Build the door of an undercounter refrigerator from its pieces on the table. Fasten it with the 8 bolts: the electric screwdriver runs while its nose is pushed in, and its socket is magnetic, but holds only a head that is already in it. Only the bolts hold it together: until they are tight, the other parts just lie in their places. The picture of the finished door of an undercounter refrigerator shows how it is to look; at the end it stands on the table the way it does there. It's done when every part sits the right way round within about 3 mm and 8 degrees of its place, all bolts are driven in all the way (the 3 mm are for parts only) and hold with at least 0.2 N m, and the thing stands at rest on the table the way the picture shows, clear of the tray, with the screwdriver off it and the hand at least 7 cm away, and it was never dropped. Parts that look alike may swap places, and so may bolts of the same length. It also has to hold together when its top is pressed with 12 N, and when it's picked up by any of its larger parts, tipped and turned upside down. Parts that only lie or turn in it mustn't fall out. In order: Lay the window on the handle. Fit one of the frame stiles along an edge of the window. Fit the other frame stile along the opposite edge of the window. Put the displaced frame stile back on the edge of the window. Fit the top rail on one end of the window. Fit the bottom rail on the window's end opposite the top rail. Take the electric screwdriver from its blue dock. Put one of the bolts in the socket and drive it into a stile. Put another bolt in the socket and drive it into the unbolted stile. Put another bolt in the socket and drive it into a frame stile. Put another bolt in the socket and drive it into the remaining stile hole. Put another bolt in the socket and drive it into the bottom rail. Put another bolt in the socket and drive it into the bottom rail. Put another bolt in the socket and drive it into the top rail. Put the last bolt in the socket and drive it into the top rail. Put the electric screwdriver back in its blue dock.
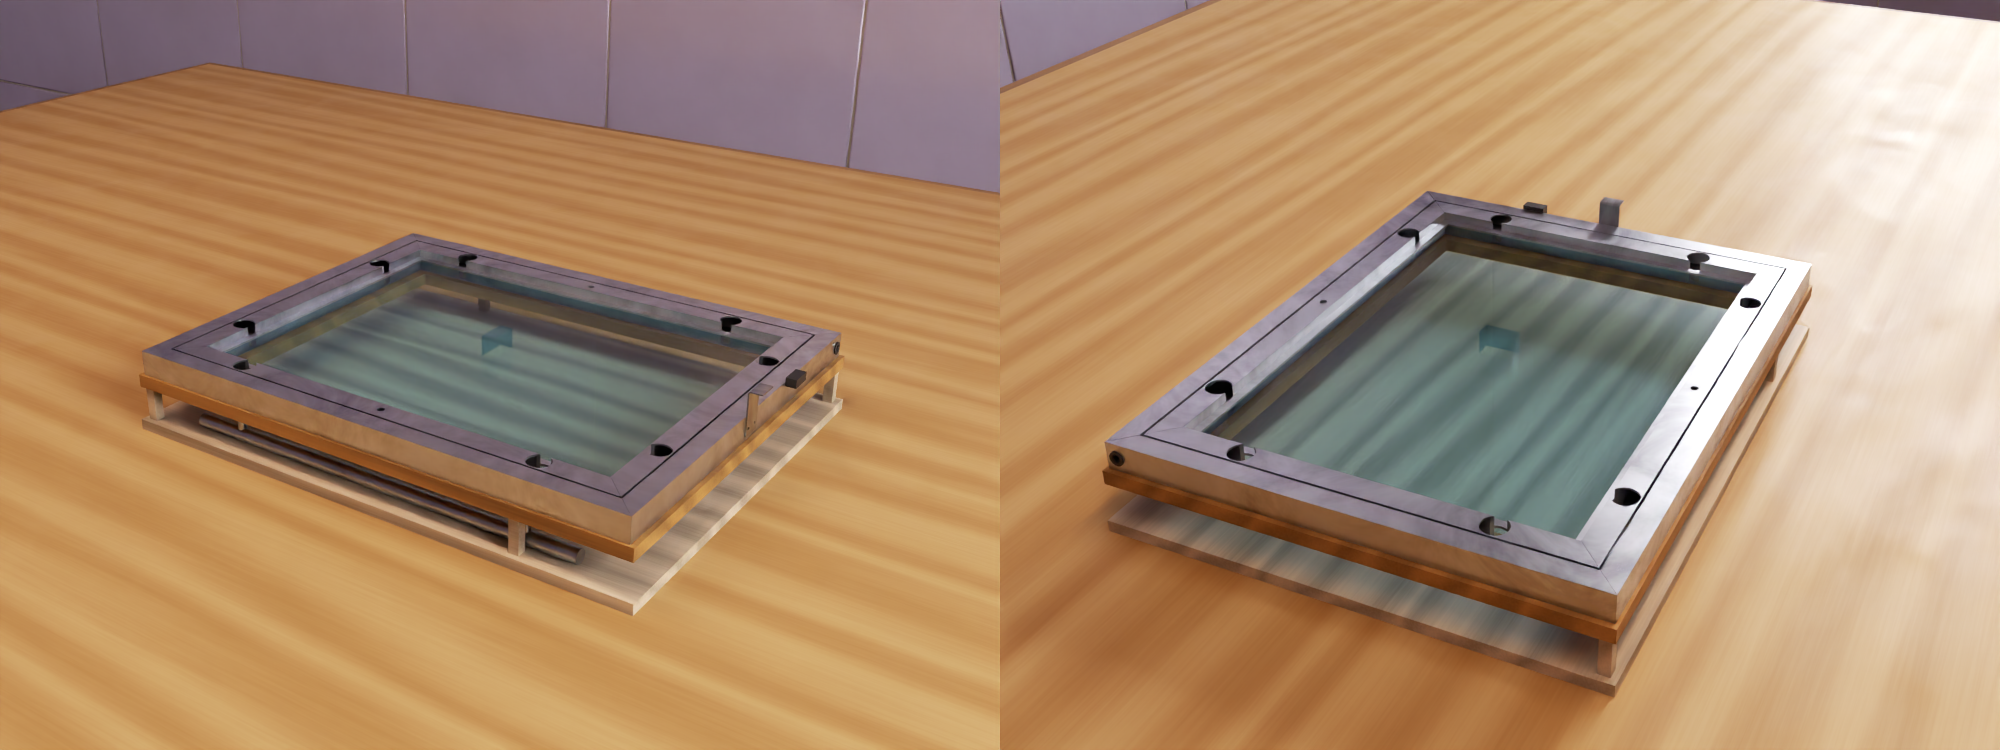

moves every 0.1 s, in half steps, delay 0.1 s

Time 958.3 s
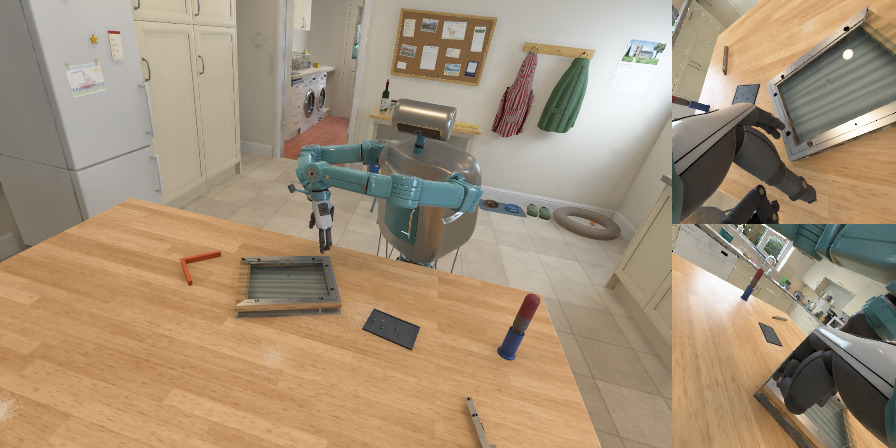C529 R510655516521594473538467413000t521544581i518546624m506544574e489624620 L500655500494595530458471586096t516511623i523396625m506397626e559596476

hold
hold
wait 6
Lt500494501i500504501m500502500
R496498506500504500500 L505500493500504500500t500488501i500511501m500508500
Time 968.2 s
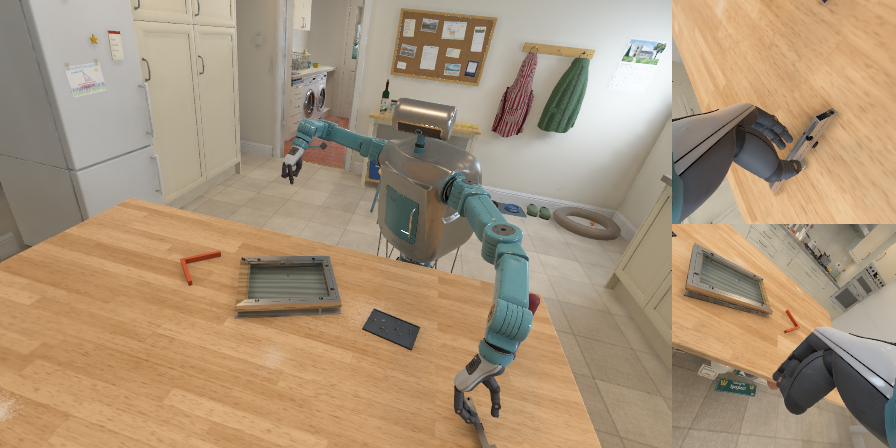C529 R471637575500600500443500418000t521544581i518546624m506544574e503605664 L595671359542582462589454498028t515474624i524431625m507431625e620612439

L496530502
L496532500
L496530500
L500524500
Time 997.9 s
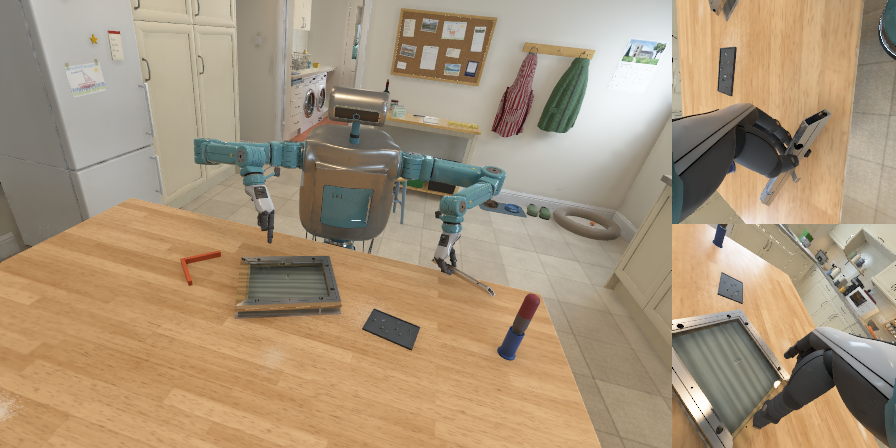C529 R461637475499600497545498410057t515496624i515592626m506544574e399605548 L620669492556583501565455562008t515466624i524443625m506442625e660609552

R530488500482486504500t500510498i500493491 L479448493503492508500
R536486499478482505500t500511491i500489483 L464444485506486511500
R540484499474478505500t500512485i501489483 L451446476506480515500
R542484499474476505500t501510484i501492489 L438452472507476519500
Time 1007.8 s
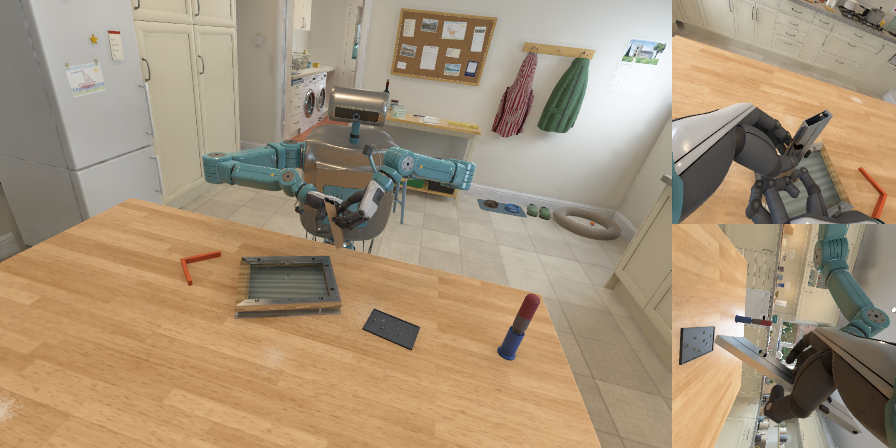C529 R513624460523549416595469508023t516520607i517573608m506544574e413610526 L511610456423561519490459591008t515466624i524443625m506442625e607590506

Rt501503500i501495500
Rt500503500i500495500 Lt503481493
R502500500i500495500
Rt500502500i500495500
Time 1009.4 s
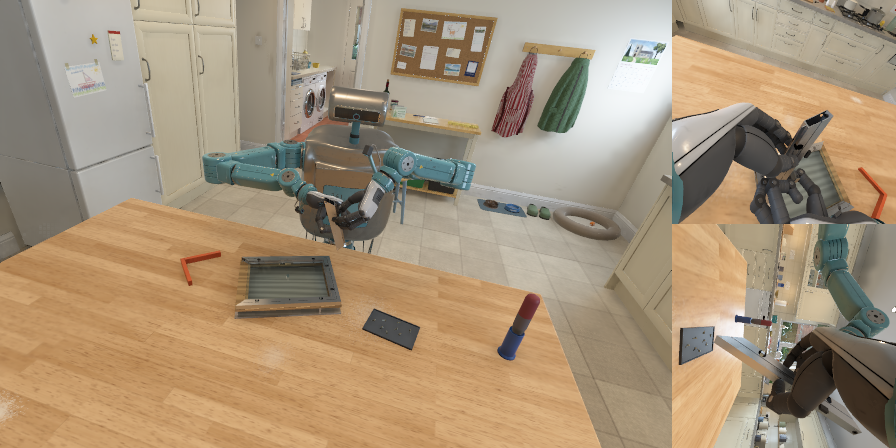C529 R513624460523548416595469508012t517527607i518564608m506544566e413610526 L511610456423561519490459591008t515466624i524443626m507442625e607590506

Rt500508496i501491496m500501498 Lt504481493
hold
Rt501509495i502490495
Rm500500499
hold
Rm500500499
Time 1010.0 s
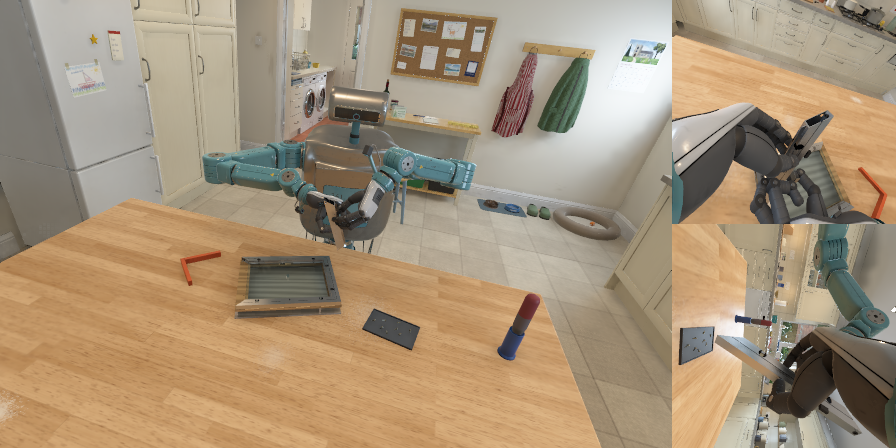C529 R513624460523548416595469508012t517527607i518564608m506545563e413610526 L511610456423561519490459591008t515466624i524443626m507442625e607590506

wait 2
Rm500500499 Lt502489497i499507498m499506498
Lt500498500i500501500m500501500
Lt500501500i500499500m500499500
Lt500501500i500499500m500499500
Lt500502499i500498499m500498499
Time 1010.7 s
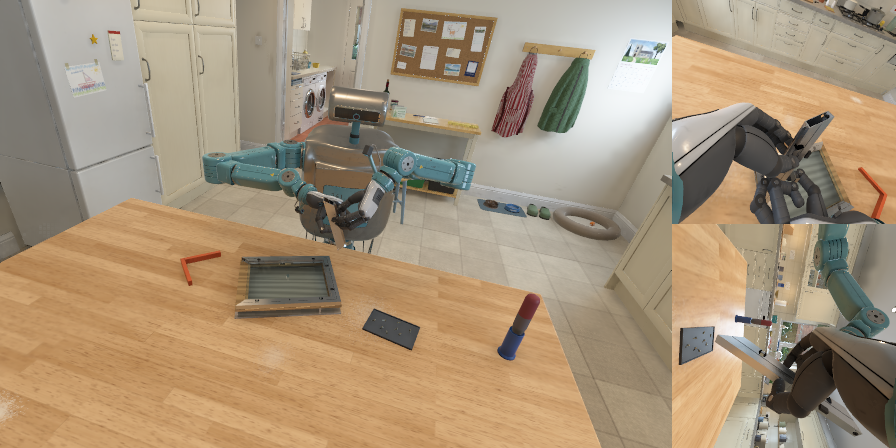C529 R513624460523548416595469508012t518527607i518564608m506545563e413610526 L511610456423561519490459591012t515468625i524441626m507440626e607590506

Lt500502499i500498499m500498499
Lt500507500i500490500m500492500
Rt500510496i502489495 Lt500508500i500490500m500491500
Lt500506500m500493500
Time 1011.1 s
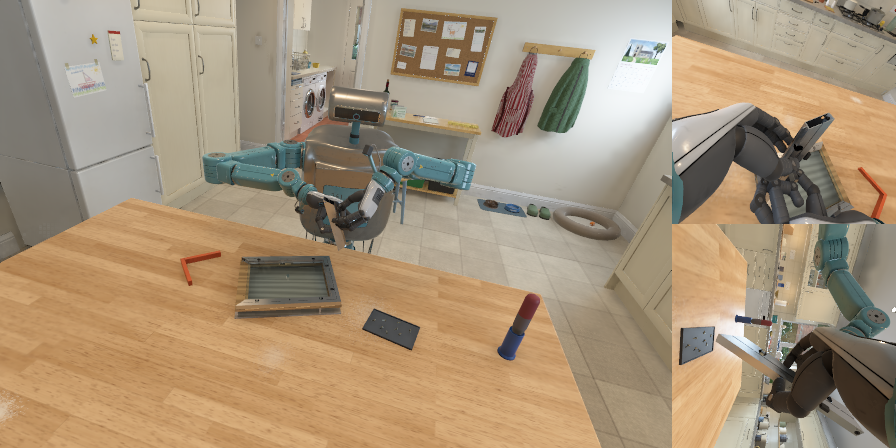C529 R513624460523549416595469508011t518528607i518563608m506545563e413610526 L511610456423561519490459591025t515473624i524433626m507434625e607590506

hold
hold
hold
hold
hold
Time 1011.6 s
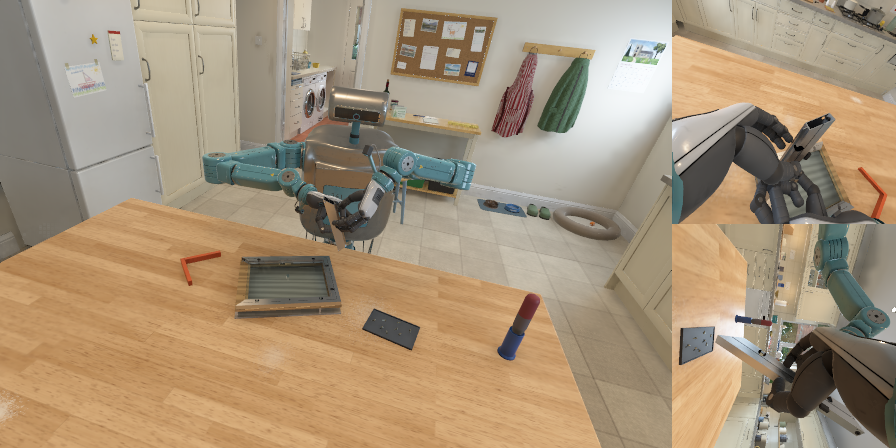C529 R513624460523549416595469508011t518528607i518563608m506545563e413610526 L511610456423561519490459591030t515476624i524431625m507431625e607590506

hold
L504498499
L510492499
L520484495
L527478492e513488508
L531476492
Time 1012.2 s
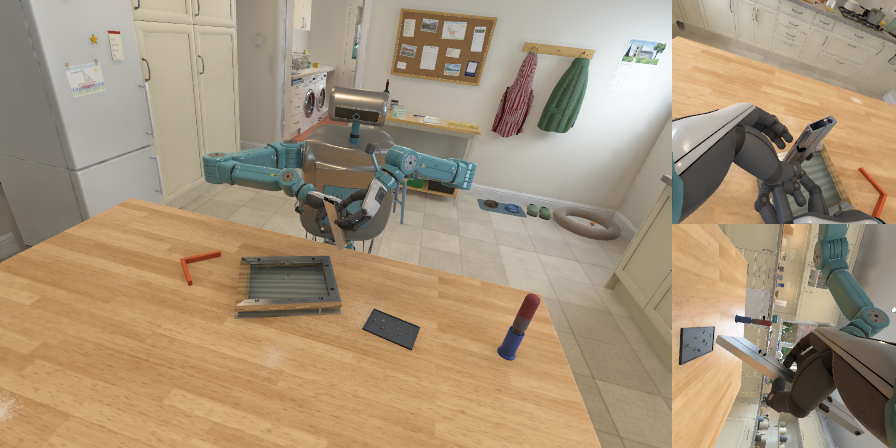C529 R513624460523549416595469508011t518528607i518563608m506545563e413610526 L514608455423561519490459591030t515476624i524431625m507431625e609589507

L531476492
L527482492
L517486494
L508492499
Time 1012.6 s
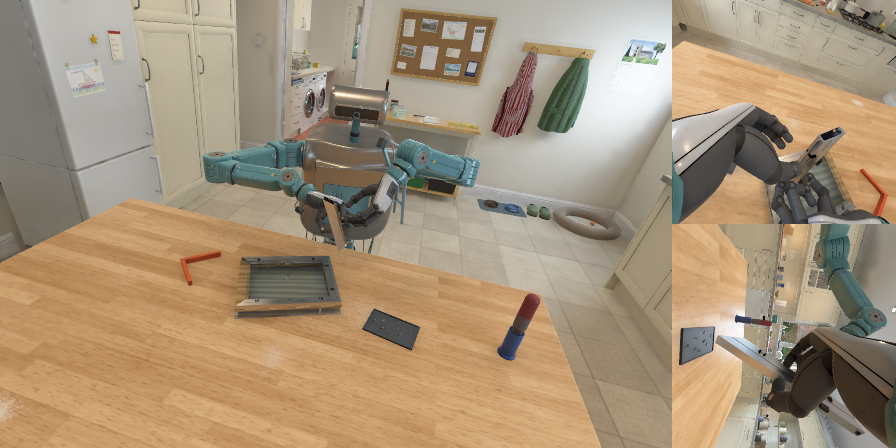C529 R513624460523549416595469508011t518528607i518563608m506545563e413610526 L520603453423561519490459591030t515476624i524431625m507431625e611588508

hold
Ri502489495
hold
hold
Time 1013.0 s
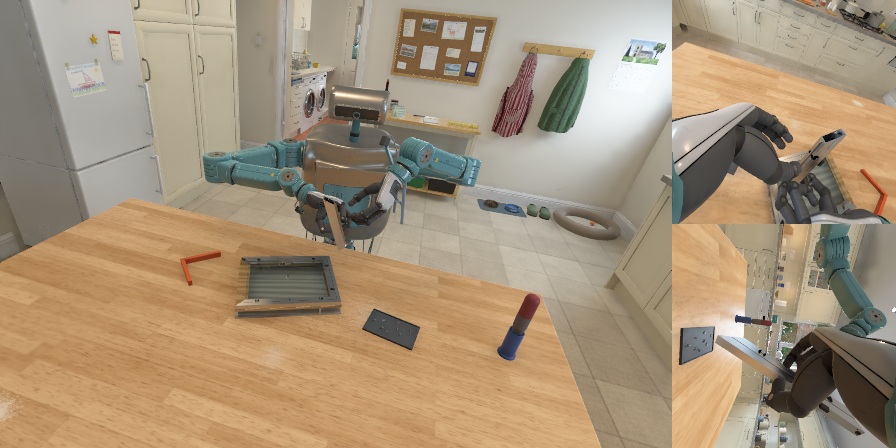C529 R513624460523549416595469508011t518528607i518563608m506545563e413610526 L521602453423561519490459591030t515476624i524431625m507431625e611588508

hold
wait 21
Rt500510494
hold
hold
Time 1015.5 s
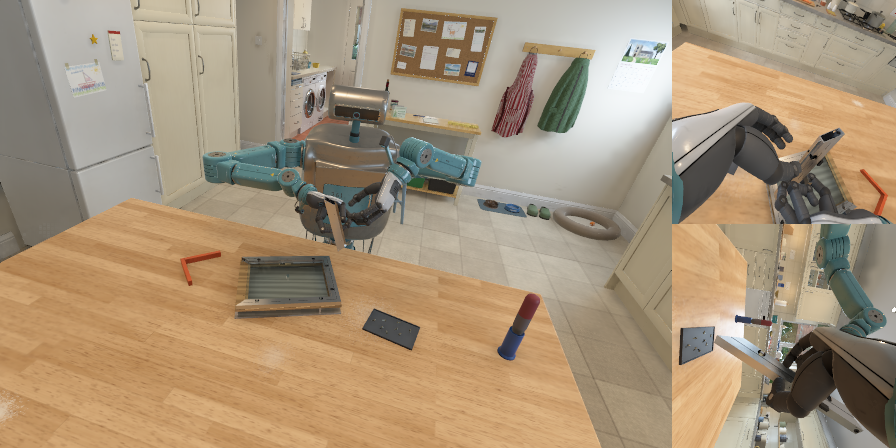C529 R513624460523549416595469508010t518528607i519563608m506545563e413610526 L520602453423561519490459591030t515476624i524431625m507431625e611588508

hold
Rt500510495
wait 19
E491510
E468535
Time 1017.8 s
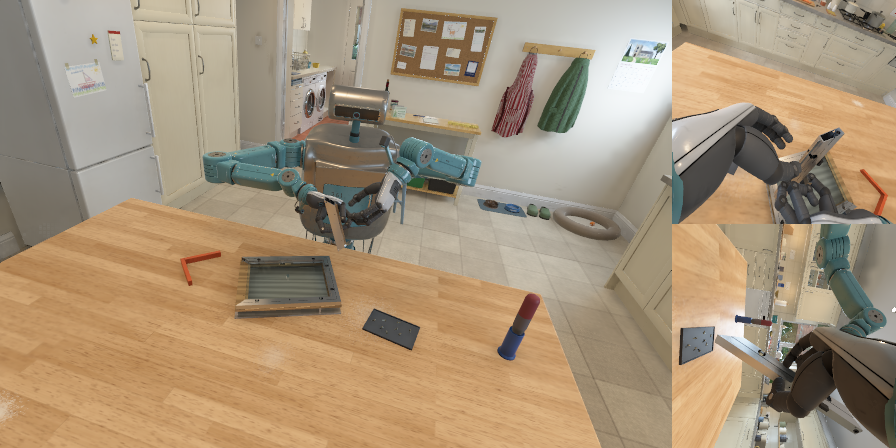C529 R513624460523549416595469508010t518529607i519563608m506545563e413610526 L520602453423561519490459591030t515476624i524431625m507431625e611588508

E440566
E418590
E412596
E426581
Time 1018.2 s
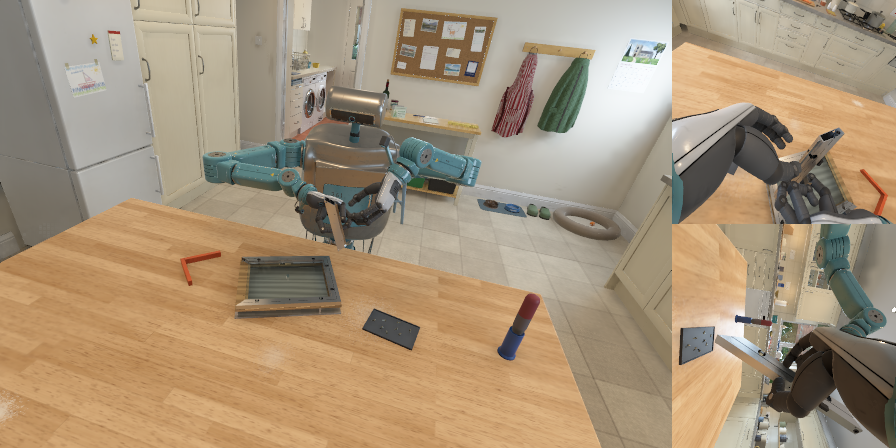C529 R513624460523549416595469508010t518529607i519563608m506545563e413610526 L520602453423561519490459591030t515476624i524431625m507431625e611588508

E454551
hold
hold
hold
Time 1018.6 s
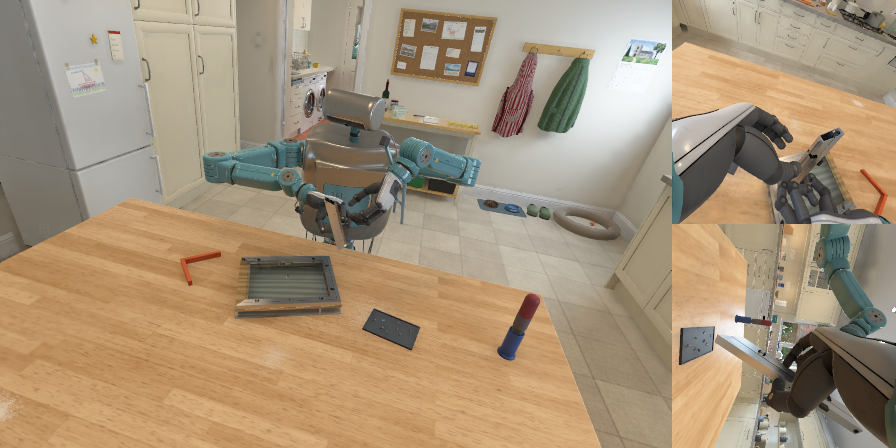C529 R513624460523549416595469508010t518529607i519563608m506545563e413610526 L520602453423561519490459591030t515476624i524431625m507431625e611588508

hold
hold
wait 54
R496502501503498501500 L504502499
R487506502507498503500 L512506504498504497500
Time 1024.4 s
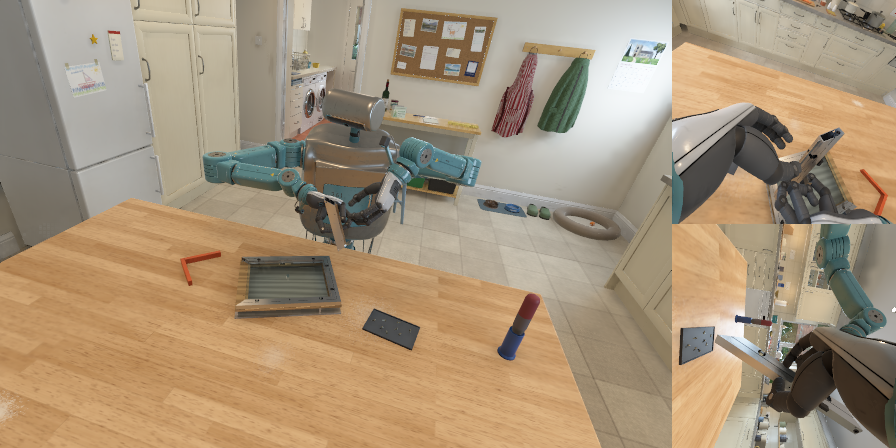C529 R513624460523549416595469508010t518529607i519563608m506545563e413609526 L521603453423561519490459591030t515476624i524431625m507431625e612588508

R472514502512498504500 L525512507494508492500
R459522504519494506500 L540520512491512487500
R452526504522494507500 L546524514490512485500
R452522501522496507500 L545520513490512485500
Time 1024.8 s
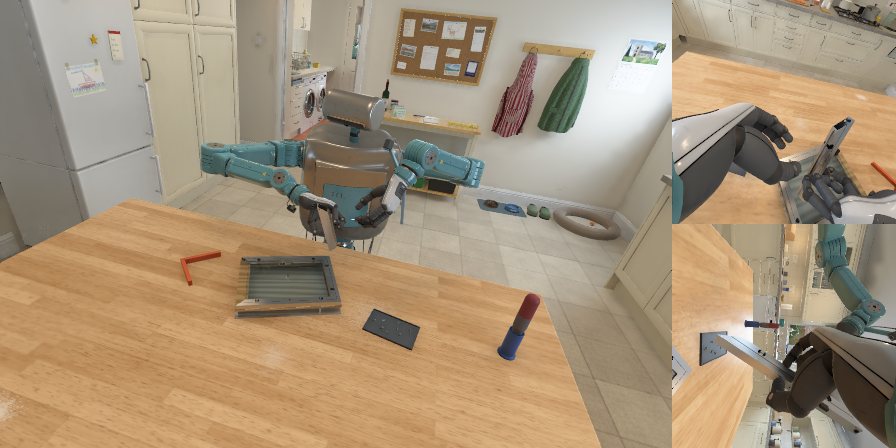C529 R505629461524559423596472508010t518529607i519563608m506545563e409600531 L528607455430568521494465593030t515476624i524431625m507431625e617589510

R456520499521496505500e492464520 L540518512491512487500
R458518499521496505500 L538516513491512487500
R449528503526494506500e483538514 L547522516490514485500
R436534505533492509500 L561528519486518480500
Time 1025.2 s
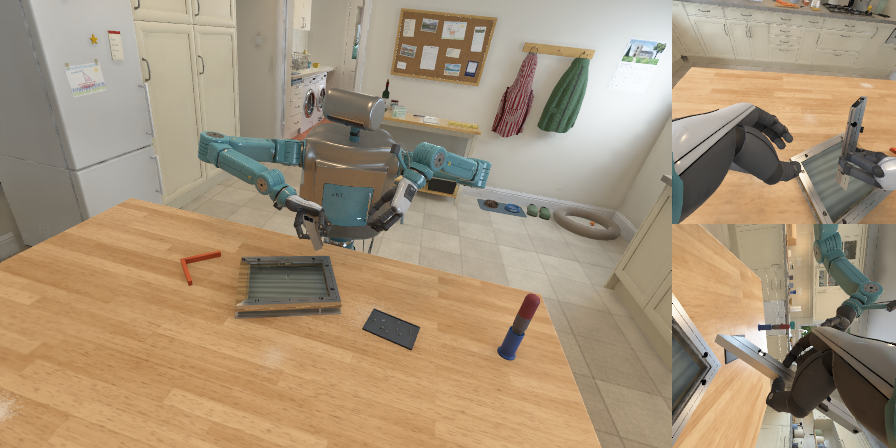C529 R493635461523574437597476506010t518529607i519563608m506545563e407599535 L540612459441578522500473596030t515476624i524430625m507431625e624591513

R427536507537490511500 L572530521484520477500
R424534506537490511500 L572530523484520477500
R421536505536490510500 L572532523484522477500
R423538504537490511500 L574534522484522477500e549508537
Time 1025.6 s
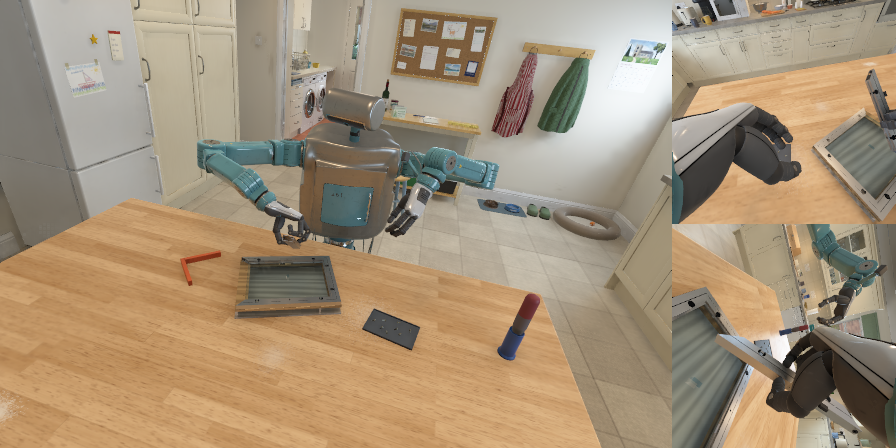C529 R479642463521588457598481507010t518529607i519563608m506545563e405604537 L554618463456588520510483598030t515476624i524430625m507431625e635594519

R425538503537492511500e510502486 L575536524483520475500
R425538503537492511500 L575536524484520477500e545514542
R426536505537492511500 L571532526484522477500
R427546504538492513500 L573542525486522476500
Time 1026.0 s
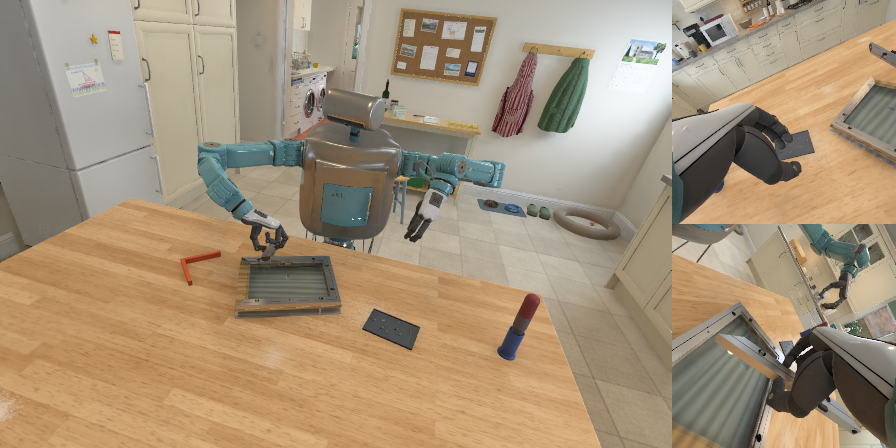C529 R461652465515598486599486509010t518529607i519563608m506545563e407606533 L573628469477596513525493597030t515476624i524430625m507431625e645597528

R427546499536492514500e533504460 L571538522484520477500
R426544505536492514500 L571536526484520477500
R436544505532492512500 L567532524484520477500
R448548502526494509500 L560530517486516480500
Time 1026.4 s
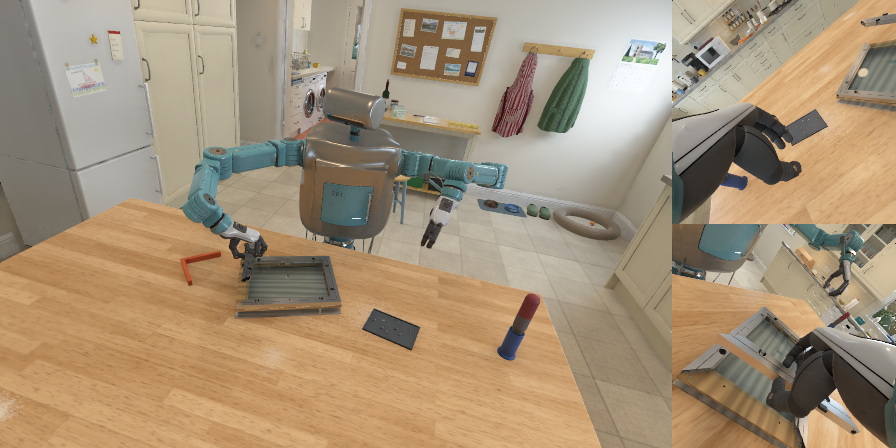C529 R446661467509599511599490513010t518529607i519563608m506545563e415608525 L589635473494600503538499592030t515476624i524430625m507431625e653600539

R467544501517496508500 L545520513491512487500
R481540504509498506500 L531512513494508492500
R491532501505498504500 L515506507497506495500
R497524499 L506502501
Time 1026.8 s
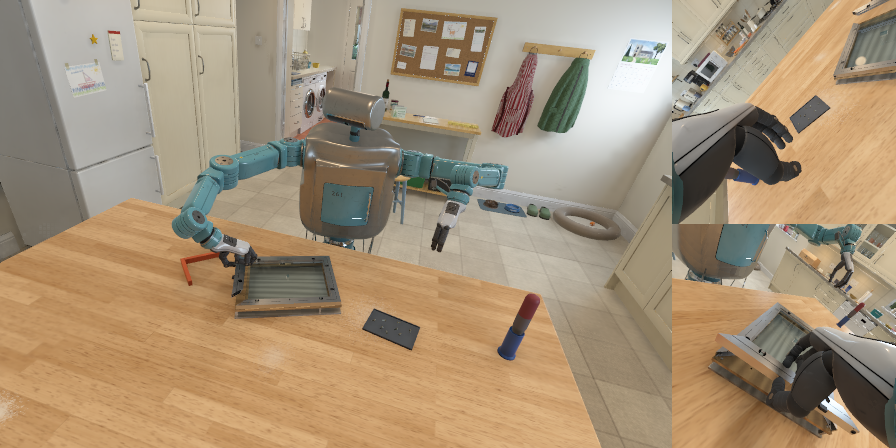C529 R442669468506598518599492514010t518529607i519563608m506545563e420613520 L594638475500600499543501590030t515476624i524430625m507431625e657602545

R501512497
hold
hold
hold
R500500500
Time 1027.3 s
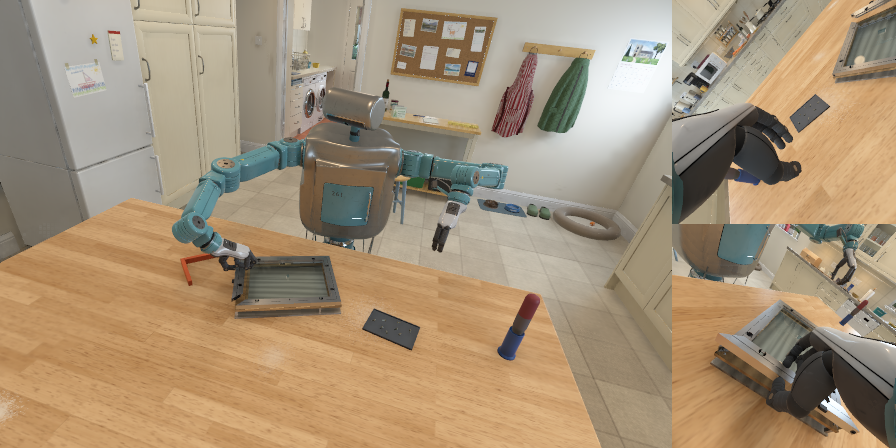C529 R442670468505598518599492514010t518529607i519563608m506545563e421614520 L595638475500600499543501590030t515476624i524430625m507431625e657602545

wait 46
R500506500497500499500
R502514499
R502520499496500498500
R502524499495500496500
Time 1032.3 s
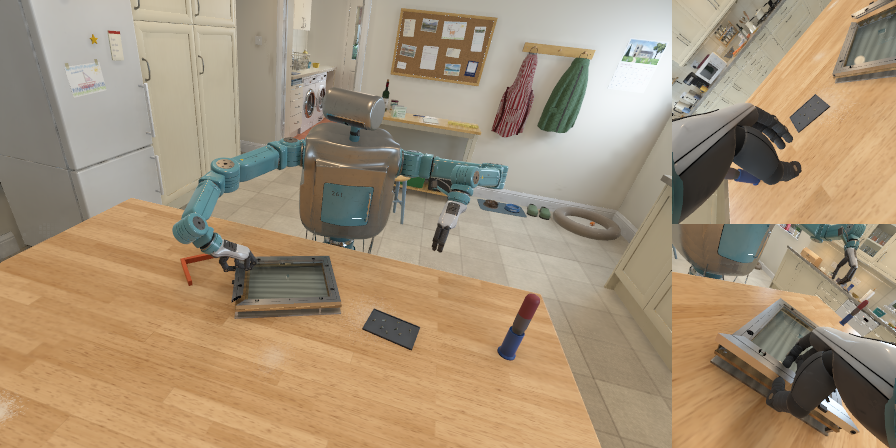C529 R442672468506598517599492514010t518529607i519563608m506545563e420615520 L595638475500600499543501590030t515476624i524430625m507431625e657602545

R503524501e492506503
R504518502497500499500
R504510499499500498500 L500500500
R506502501499500496500
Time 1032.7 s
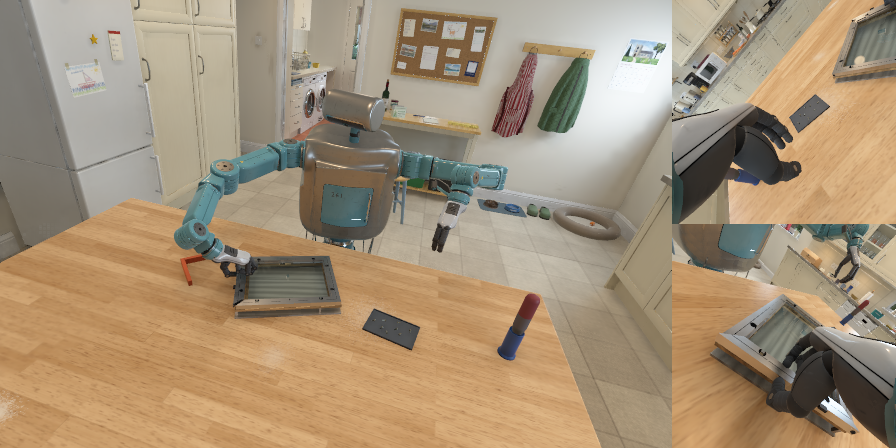C529 R443677467507599514599491514010t518529607i519563608m506545563e419616521 L595638475500600499543501590030t515476624i524430625m507431625e657603545

R507502503500500493500t501509495
R506502501500500490500
R503502501503500486500
R503504501503500483500t499511495i501488495
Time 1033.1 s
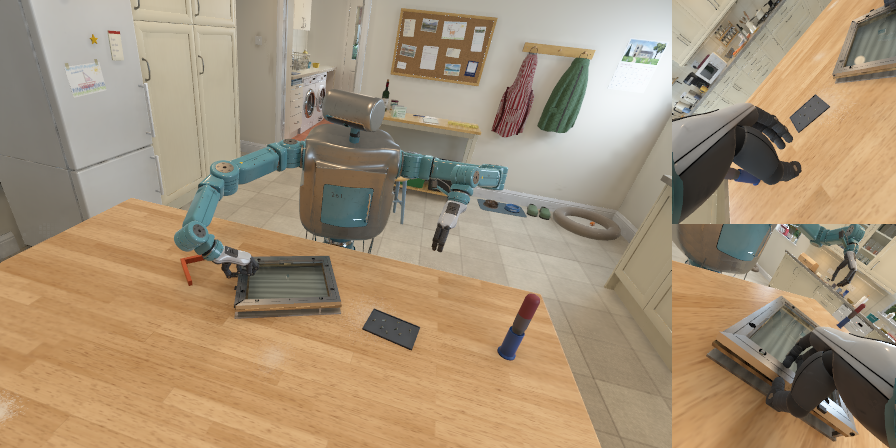C529 R445677468513598515598485514010t519529607i519563608m506545563e420618520 L594638475500600499543501590030t515476624i524430625m507431625e657603545

R502504499501500487500
R500506500501500494500t500511495
Ri502488494
hold
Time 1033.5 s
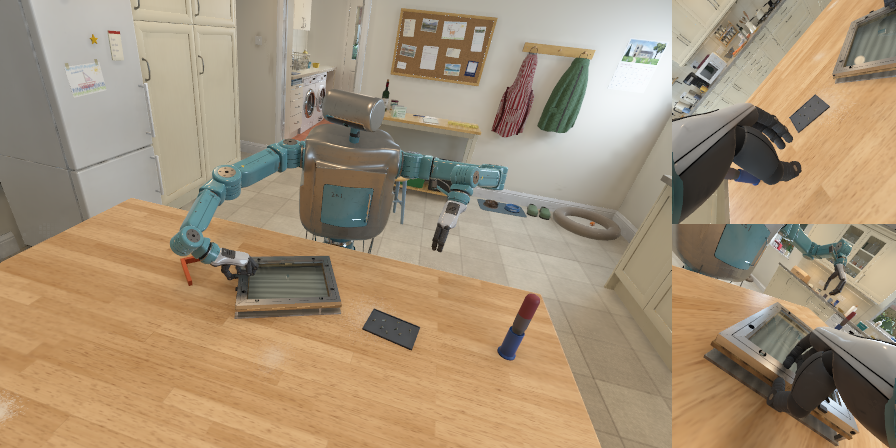C529 R445677468521596516596477514007t518531606i518561608m506545563e422620519 L595638475500600499543501590030t515476624i524430625m507431625e657603545

R497506499
Ri502490495
hold
hold
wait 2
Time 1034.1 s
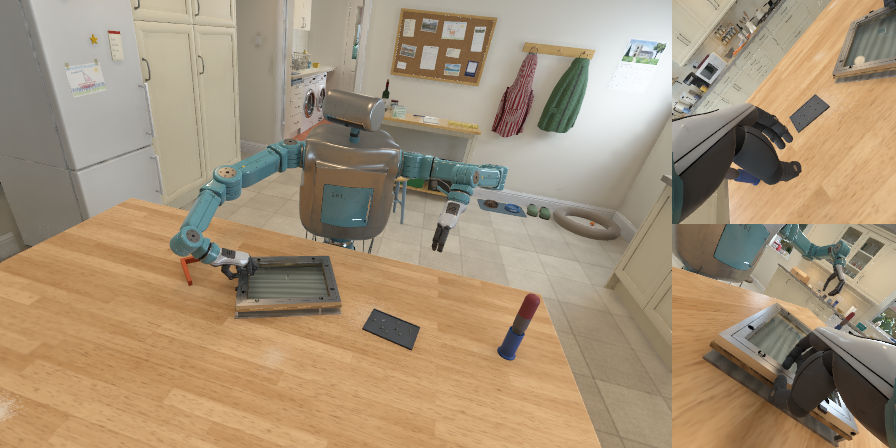C529 R445677468521596516596477514005t518533606i518561608m506545563e422620519 L595638475500600499543501590030t515476624i524430625m507431625e657603545

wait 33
Ri502489494
hold
Rt500507497
hold
hold
hold
hold
hold
hold
hold
hold
hold
Rt500506498
Rt500503499i501495498
Rt500499500i500499500
R497504499i500501500
Rt500498501i500502500
Rt500497501i500502500
Rt500496500i500504500
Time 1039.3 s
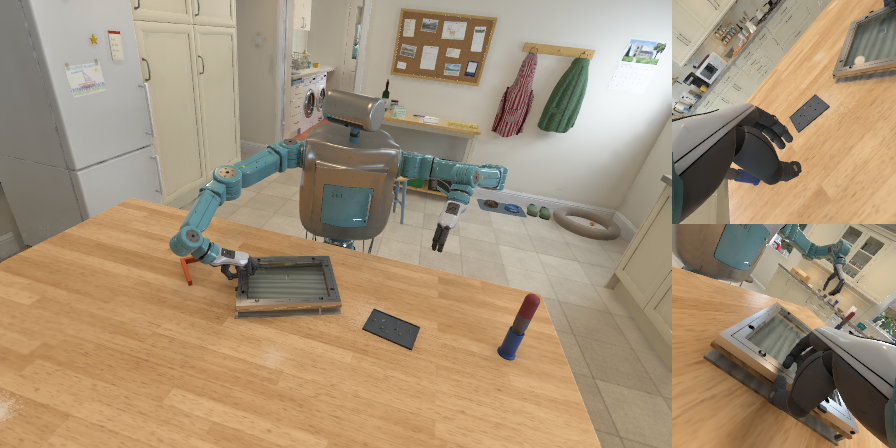C529 R445677468520597516596477514010t518530606i518564608m506545563e422620519 L595638475500600499543501590030t515476624i524430625m507431625e657603545

Rt499495501i499504500m500499505
Rt499497500i499503500m500498507
Rm500498508
Rm500500506
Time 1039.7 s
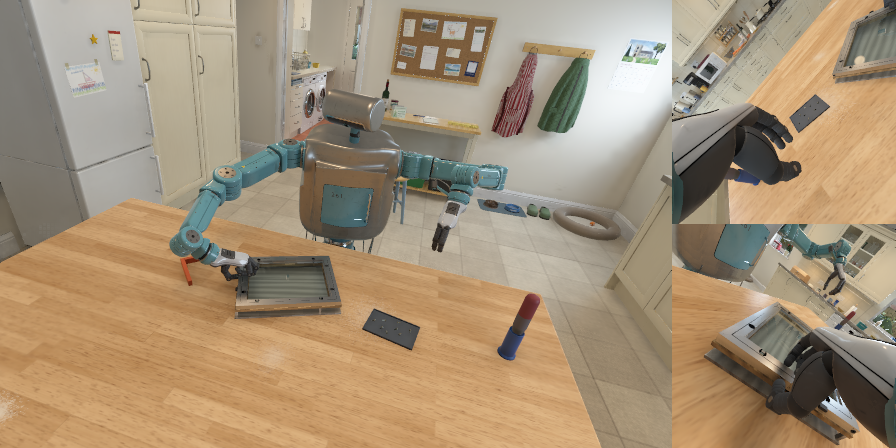C529 R445677468520597516596477514014t517526606i517567608m506543569e422620519 L595638475500600499543501590030t515476624i524430625m507431625e657603545

Rm500501505
Rm500501504
hold
Rm500500501
hold
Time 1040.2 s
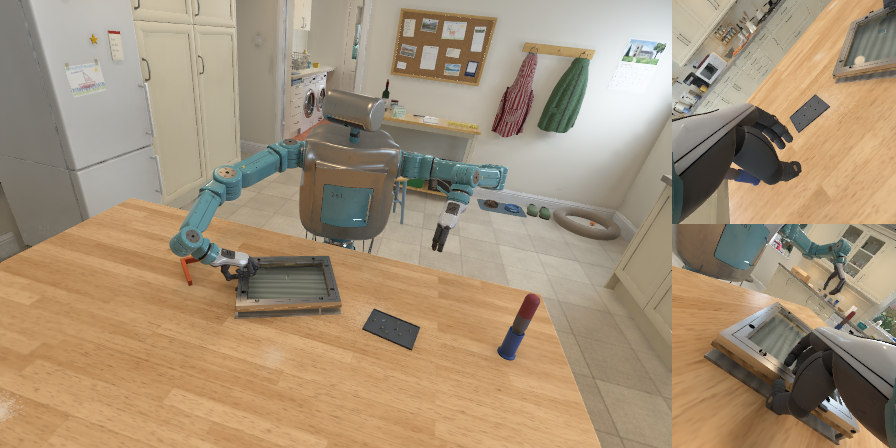C529 R445677468520597516596477514014t517526606i517568608m506543574e422620519 L594638475500600499543501590030t515476624i524430625m507431625e657603545

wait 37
Ri500500499
hold
hold
Ri500500501
Ri500500501
hold
hold
hold
hold
R500498500
R500494500
R500490500
R500490500
hold
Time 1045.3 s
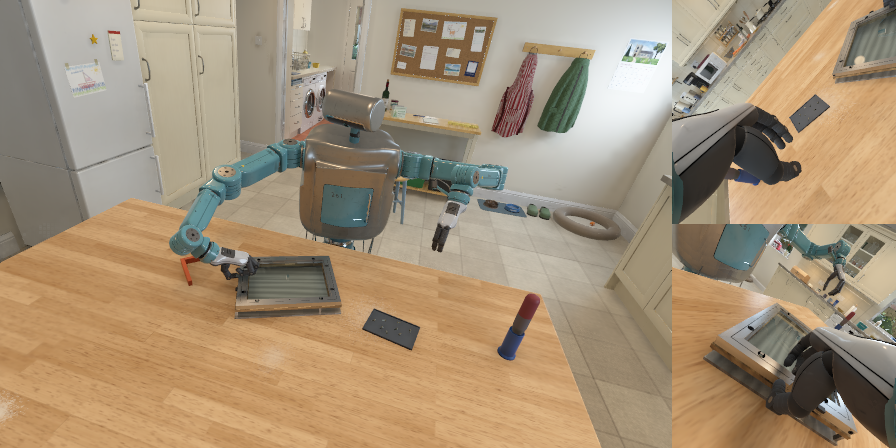C529 R445676468520597516596478514014t517526606i517568608m506543574e421620519 L594638475500600499543501590030t515476624i524430625m507431625e657603545

hold
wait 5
R500496500t499495500i499504500
R500488500t499493501i499507499
R500476500
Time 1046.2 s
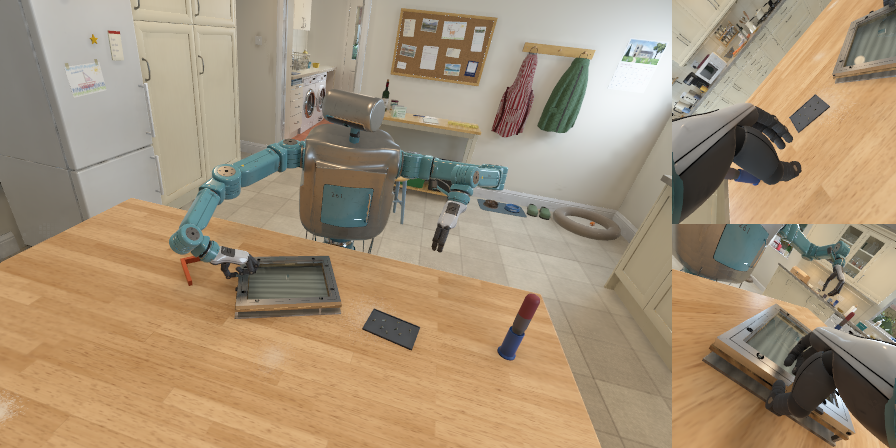C529 R445675468520597516596478514020t517523606i517571608m506543574e421619520 L594638475500600499543501590030t515476624i524430625m507431625e657603545

R501460502t500497500
R501448502i500501500
R500444500
R500450500
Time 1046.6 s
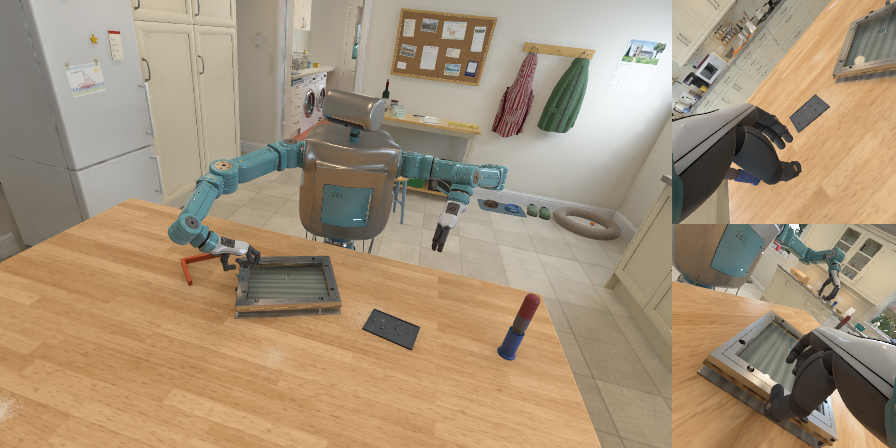C529 R445665468520597516596478514024t517520606i516574607m506543574e418615521 L594638475500600499543501590030t515476624i524430625m507431625e657603545

R500462500
R498476501
R498488501
hold
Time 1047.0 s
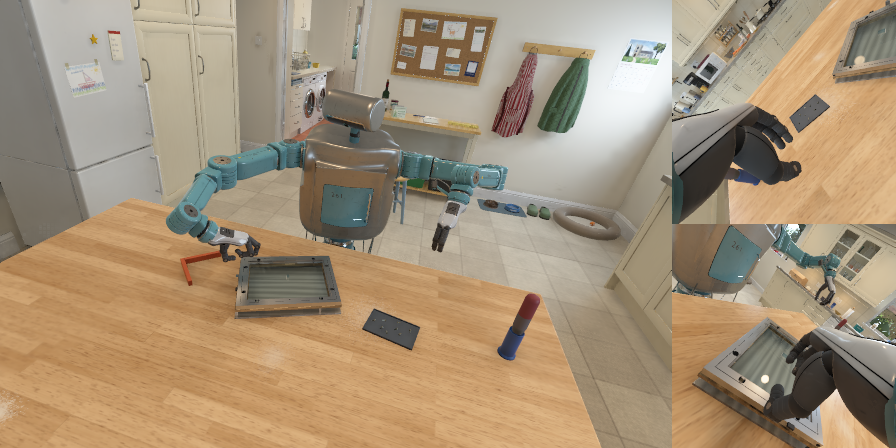C529 R445659468520597516596478514024t517520606i516574607m506543574e418612522 L594638475500600499543501590030t515476624i524430625m507431625e657603545

hold
hold
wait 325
B502505502
B506514507
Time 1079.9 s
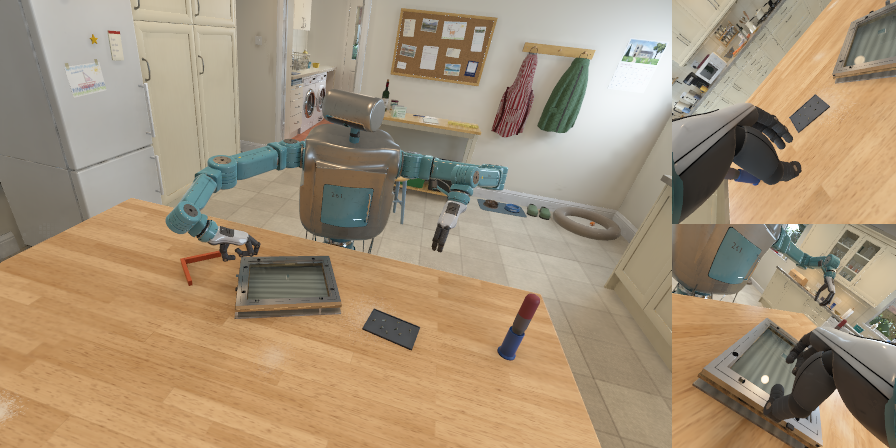C529 R445659468520597516596477514024t517520606i516574607m506543574e419612521 L595637475500600499543501590030t515476624i524430625m507431625e658603545

B510525511
B514535515
B517543519
B519549522
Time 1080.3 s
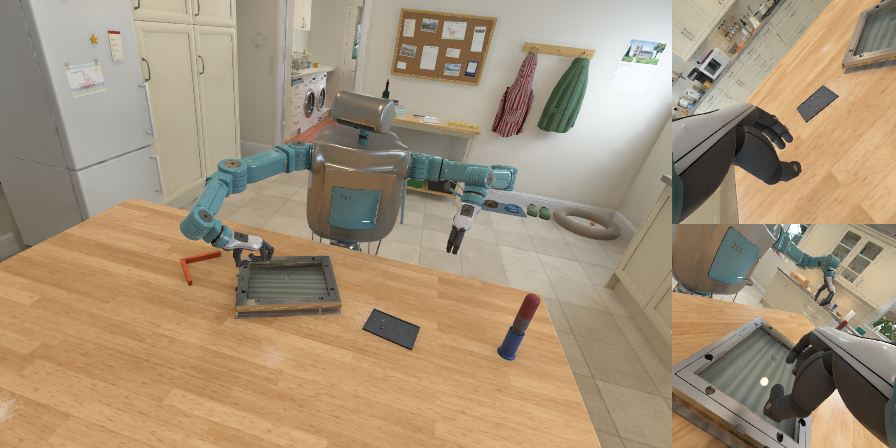C529 R462659460520597517596477518024t517520606i516574607m506543574e437612510 L612637473500600499540501592030t515476624i524430625m507431625e674603545

B521554525
R502500499 B522558527
B523560527
B524560527
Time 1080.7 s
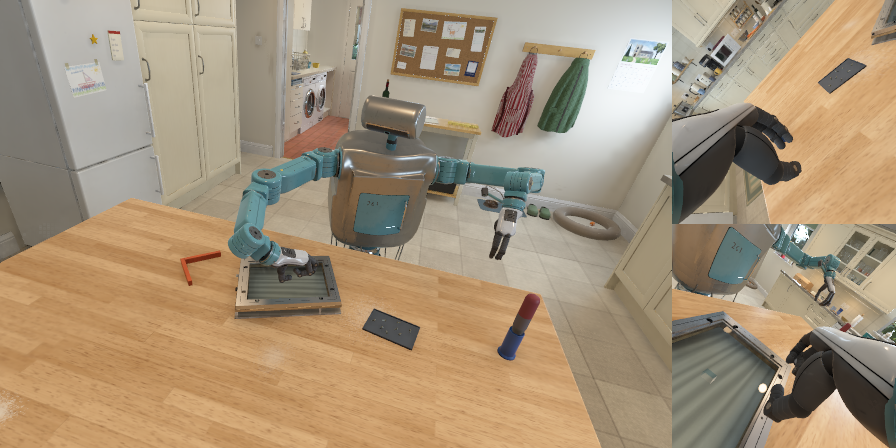C529 R499659445518597518594477525024t517520606i516574607m506543574e471612493 L647638470500600499532501595030t515476624i524430625m507431625e704603547

B523559527
B521555525
B519550523
B517544520
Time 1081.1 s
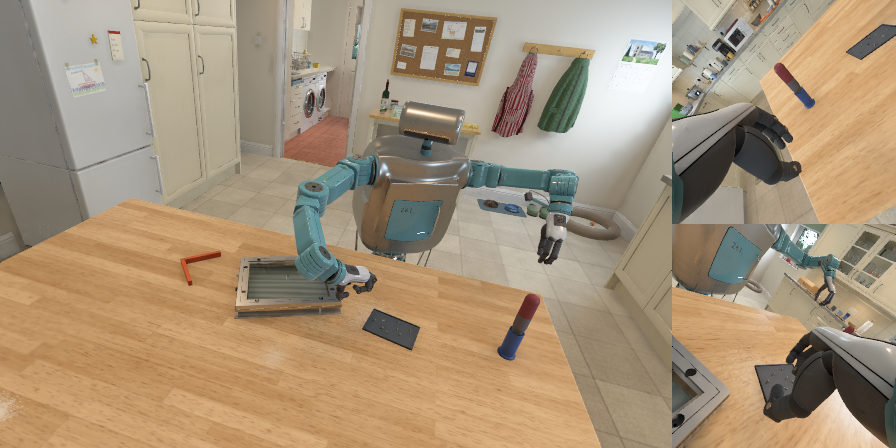C529 R538659433517597520592478533024t517520606i516574607m506543574e505612479 L683638470500600499525501597030t515476624i524430625m507431625e733603552

B515536516
B511527512
B507518508
B503508504
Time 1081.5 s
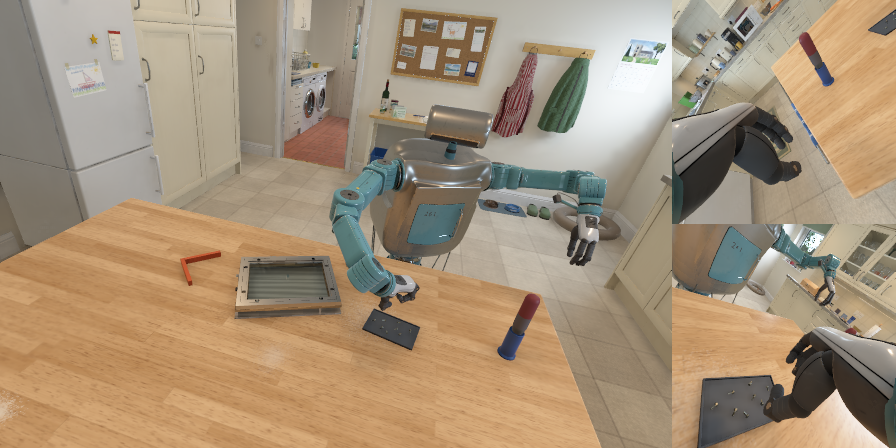C529 R561659428515597521590478537024t517520606i516574607m506543574e523612473 L704638471500600499520501598030t515476624i524430625m507431625e748603555

hold
hold
hold
hold
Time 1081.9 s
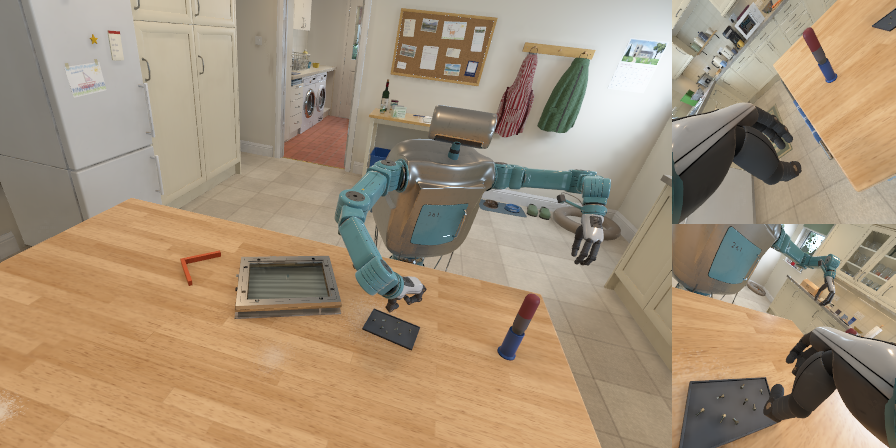C529 R562659428516597521590477537024t517520606i516574607m506543574e523612473 L705638472500600499520501598030t515476624i524430625m507431625e748603555

hold
hold
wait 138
Rt500498502i500502504m500500502
Rt501492511i500511513m499503517
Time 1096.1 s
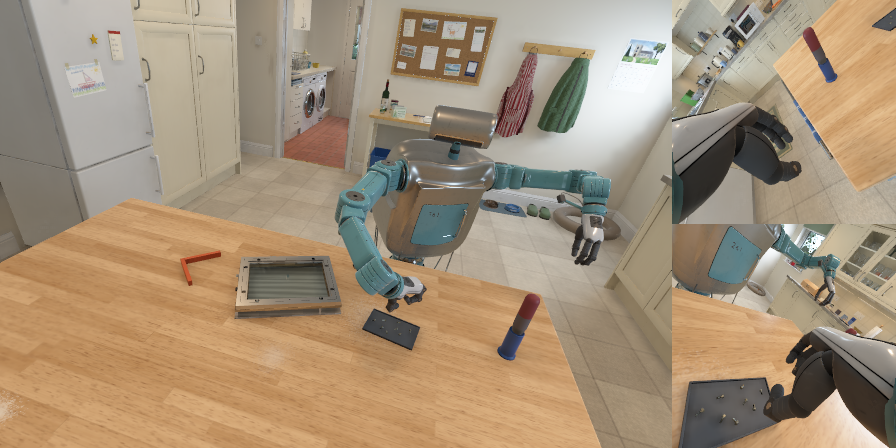C529 R562659428516597521590477537025t517519607i516575608m506543575e523612473 L706638472500600499520501598030t515476624i524430625m507431625e749603555

Rt501482517i501522517m498523541
Rt498473514i503524512m498544545
Rt499477506i505519504m499554533
Rm500543512
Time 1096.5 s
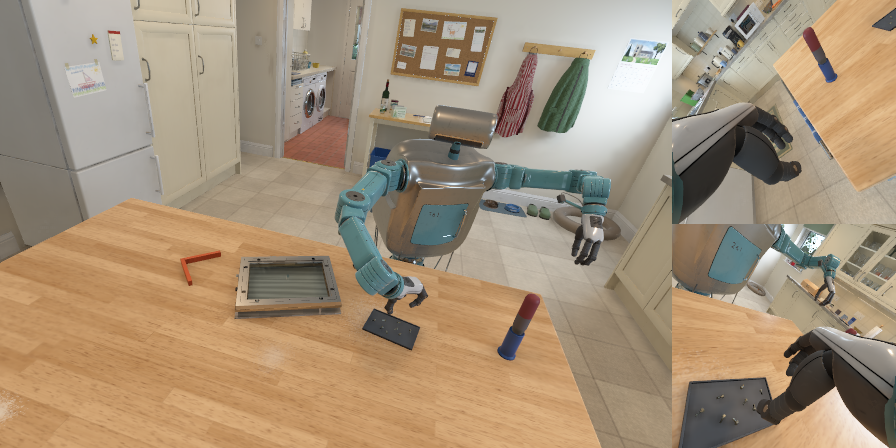C529 R562659428516597521590477537083t516494624i519602625m504581623e523612473 L706638472500600499520501598030t515476624i524430625m507431625e749603555

Rt499495500m500524502
Rt499497500m500511500
Rm500504500
hold
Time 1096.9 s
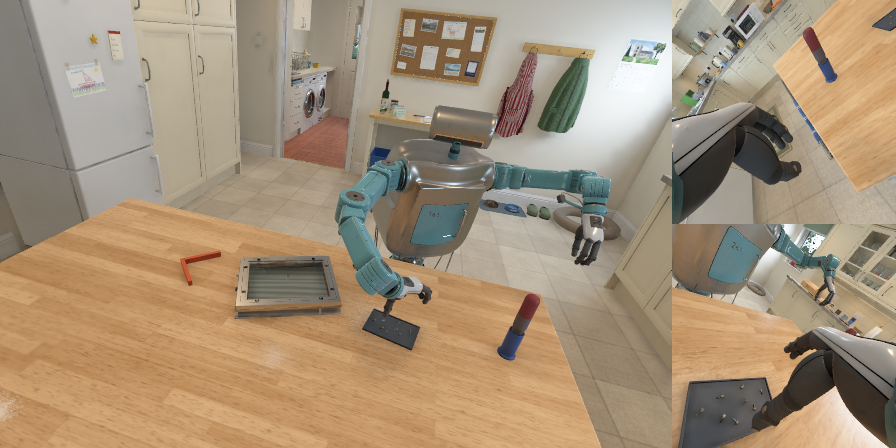C529 R562659428516597521590477537096t515488623i521606624m504606626e523612473 L706638472500600499520501598030t515476624i524430625m507431625e749603555

hold
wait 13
R501504497499502503500
R501510491498506507500
R501516485497512514500
